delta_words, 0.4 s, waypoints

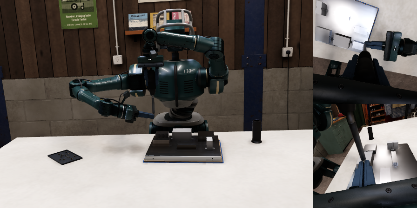R -41 367 1420, 95 27 14, 15 0 -99, 1. L -30 214 1421, 0 100 0, -100 0 7, 33. Base. Camera 1279, -1 21 98, 100 5 0

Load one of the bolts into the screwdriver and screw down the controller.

R up 2 ccw 6 close 1 L down 1 tipaway 0 close 18 B500500500
